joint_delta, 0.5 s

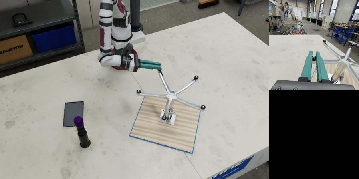R joints 36 31 130 42 100 -14, 333 39 223, 38 90 -22, 93 -38 3, 10. Camera 1041 -421 1014, -59 28 -75, 43 90 0

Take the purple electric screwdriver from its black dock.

R514483496478515512504
